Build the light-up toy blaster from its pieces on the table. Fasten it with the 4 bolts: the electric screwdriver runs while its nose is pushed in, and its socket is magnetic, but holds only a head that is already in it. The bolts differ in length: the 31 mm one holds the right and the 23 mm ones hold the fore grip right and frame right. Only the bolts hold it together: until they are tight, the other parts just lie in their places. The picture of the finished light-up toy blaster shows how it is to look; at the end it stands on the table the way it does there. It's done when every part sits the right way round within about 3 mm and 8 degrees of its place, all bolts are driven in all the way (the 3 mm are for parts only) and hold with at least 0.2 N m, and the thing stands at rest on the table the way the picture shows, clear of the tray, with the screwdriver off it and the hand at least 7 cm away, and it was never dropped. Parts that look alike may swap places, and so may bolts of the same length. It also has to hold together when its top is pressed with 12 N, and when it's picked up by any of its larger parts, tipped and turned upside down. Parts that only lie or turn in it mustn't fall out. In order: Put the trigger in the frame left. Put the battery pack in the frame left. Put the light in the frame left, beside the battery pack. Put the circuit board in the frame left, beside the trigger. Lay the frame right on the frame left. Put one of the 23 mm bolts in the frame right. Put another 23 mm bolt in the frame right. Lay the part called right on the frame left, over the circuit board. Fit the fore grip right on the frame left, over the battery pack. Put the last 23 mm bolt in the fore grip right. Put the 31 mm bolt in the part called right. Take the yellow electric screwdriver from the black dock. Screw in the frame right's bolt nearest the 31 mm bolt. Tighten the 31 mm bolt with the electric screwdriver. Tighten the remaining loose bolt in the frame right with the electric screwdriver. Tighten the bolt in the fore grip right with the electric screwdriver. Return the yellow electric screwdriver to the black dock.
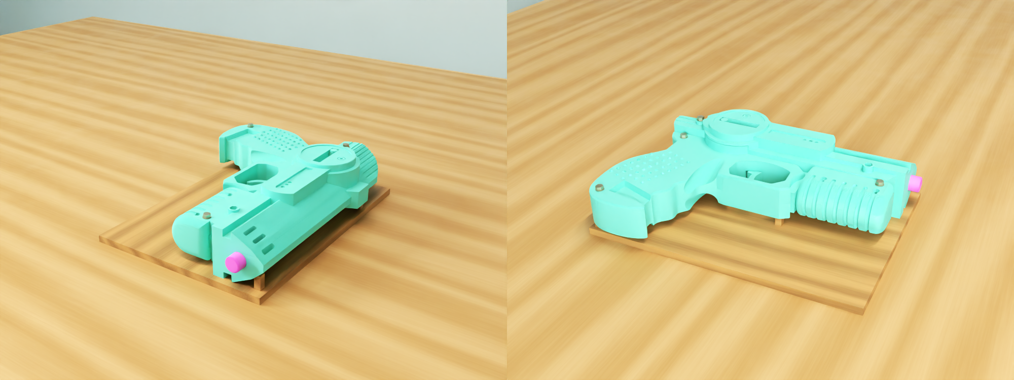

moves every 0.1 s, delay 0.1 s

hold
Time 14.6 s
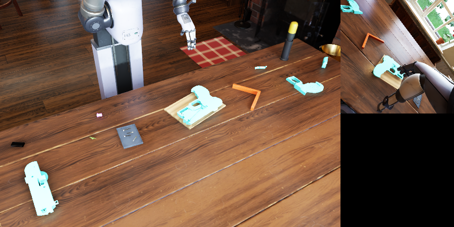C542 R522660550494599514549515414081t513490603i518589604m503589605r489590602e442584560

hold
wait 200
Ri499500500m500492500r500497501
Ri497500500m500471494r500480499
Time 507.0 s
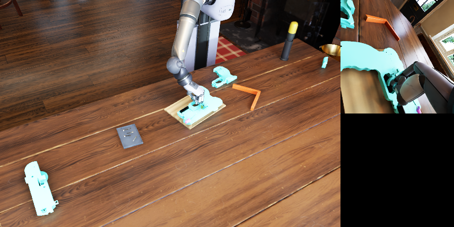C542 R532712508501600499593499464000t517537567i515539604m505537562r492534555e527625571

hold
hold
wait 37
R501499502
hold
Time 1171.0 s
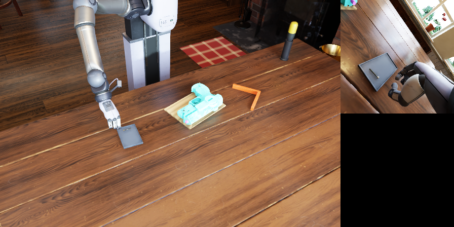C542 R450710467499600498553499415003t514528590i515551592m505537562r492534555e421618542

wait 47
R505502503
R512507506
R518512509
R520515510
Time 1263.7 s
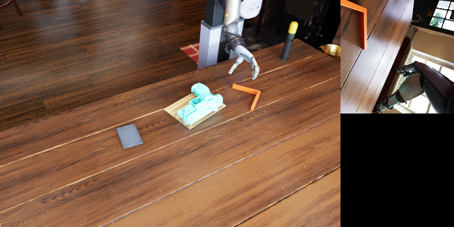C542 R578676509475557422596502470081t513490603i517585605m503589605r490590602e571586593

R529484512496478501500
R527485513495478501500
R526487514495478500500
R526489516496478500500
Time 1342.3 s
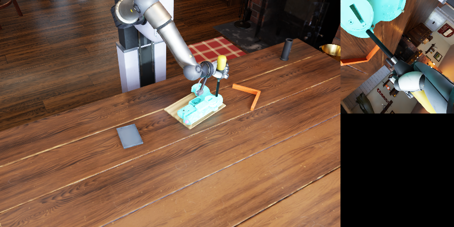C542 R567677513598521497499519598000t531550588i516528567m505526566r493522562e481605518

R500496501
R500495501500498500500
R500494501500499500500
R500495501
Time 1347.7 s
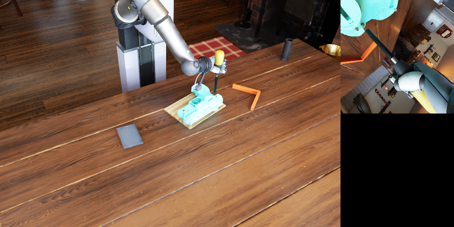C542 R564672518598520498498518598000t531550588i516528567m505526566r493522562e478600519

R471498545500502501500r499514476
R476500539500502501500
R482503531
R487505523500501500500
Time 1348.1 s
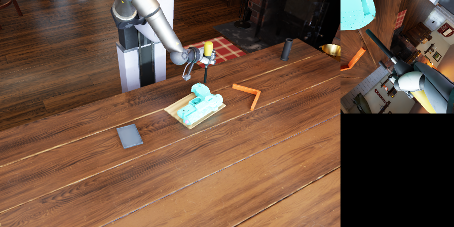C542 R554671532598520495501518598000t531550588i516528567m505526565r493522562e470593521

R491507516
R495509509
R499509504
hold
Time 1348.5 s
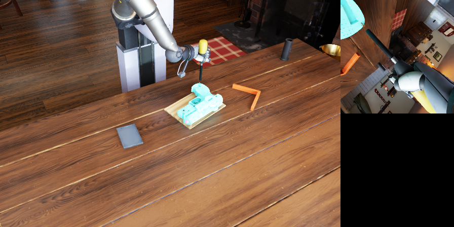C542 R550674539598520494502518598000t531550588i516528567m505526565r493522562e468594521

hold
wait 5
Rr500514476
R500500501
R500501501
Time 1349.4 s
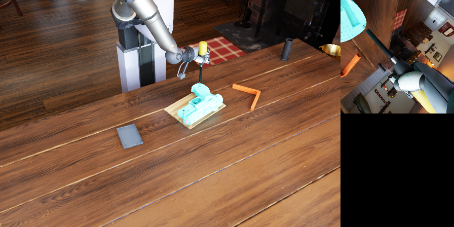C542 R550675539598520494502518598000t531550588i516528567m505526565r493522562e469595520

Rr499514476
hold
R500500501499500501500
hold
hold
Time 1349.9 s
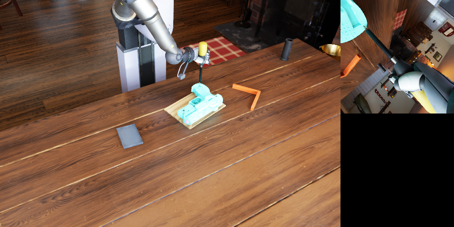C542 R550676539598520494502518598000t531550588i516528567m505526565r493522562e469595520

hold
hold
hold
hold
Rr498514476
hold
hold
hold
hold
hold
hold
hold
Rr499514476
hold
hold
hold
Rm501509475
hold
hold
hold
Rm500509475
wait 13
Rt497511494
hold
hold
hold
hold
hold
Rr500514476
hold
hold
hold
Rr499514476
hold
hold
R499499501
R499499501499500501500
hold
Rr498514476
R500500501500500501500
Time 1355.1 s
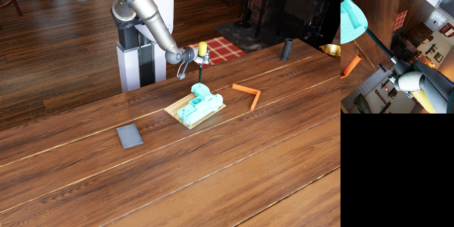C542 R550676539598521494502519598000t531550588i516528567m505526565r493522562e469595520

hold
hold
Rm500509475
hold
hold
hold
hold
hold
hold
Rr499514477
hold
hold
hold
hold
hold
hold
hold
hold
Rt498511494
hold
hold
hold
hold
hold
hold
hold
hold
hold
hold
Rr500514477
hold
hold
hold
hold
Rt497511493r499514476
hold
hold
Rt497511494
Rr498514477
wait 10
R501500500m501509475
hold
R500501500
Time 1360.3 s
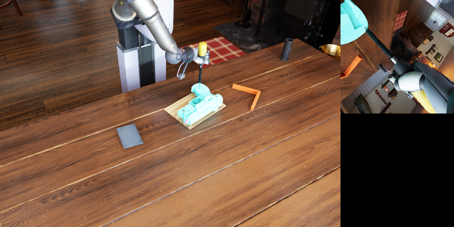C542 R550676539598521494502519598000t531550588i516528567m505526565r493522562e470595520

R500501501
R500502501r499514477
R500502501m500509475
R500503501
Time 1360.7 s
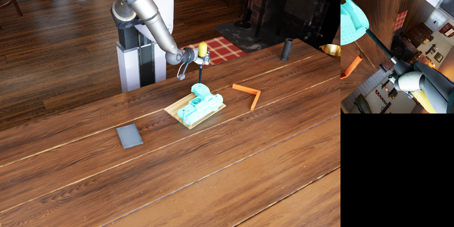C542 R550677538598521494502519598000t531550588i516528567m505526565r493522562e470595520

R500504501e499505495
R500504501
R499504501
hold
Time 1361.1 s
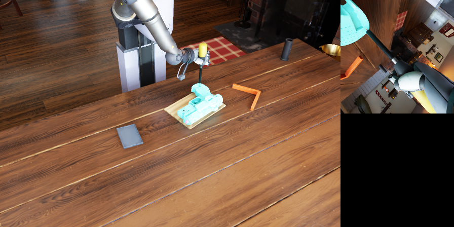C542 R550677539598521494502519598000t531550588i516528567m505526565r493522562e470596519

R500504500
R500505500
R500505500
hold
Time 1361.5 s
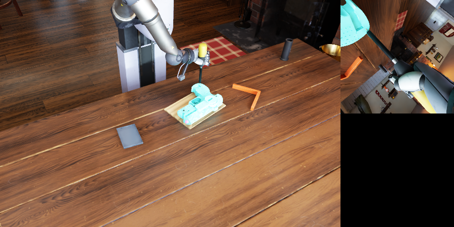C542 R550678539598521494502519598000t531550588i516528567m504526565r493522561e470597518

R501499500
hold
hold
Rr500514477
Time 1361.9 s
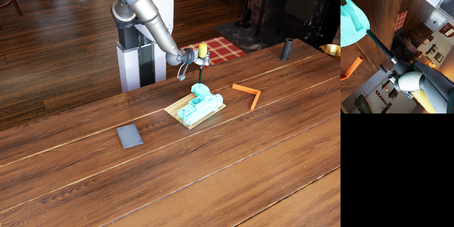C542 R550678539597522494502519598000t531550588i516528567m505526565r493522561e470596519

hold
hold
hold
hold
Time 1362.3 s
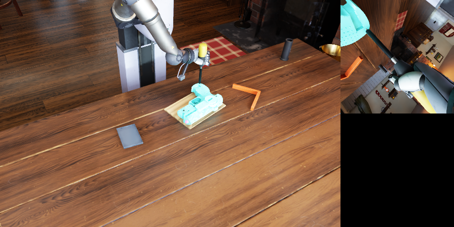C542 R550678539598521494502519598000t531550588i516528567m505526565r493522562e470596519

hold
Rr499514477
hold
hold
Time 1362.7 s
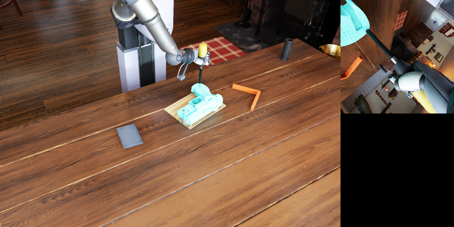C542 R550678539598521494502519598000t531550588i516528567m505526565r493522562e470596518

hold
hold
hold
hold
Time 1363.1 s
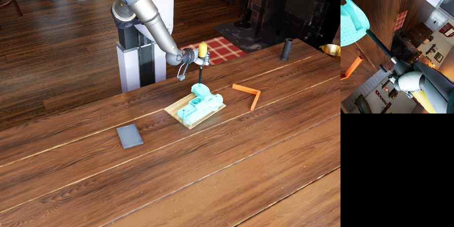C542 R550678539598521494502519598000t531550588i516528567m505526565r493522562e470596518

Rr498514477
hold
hold
hold
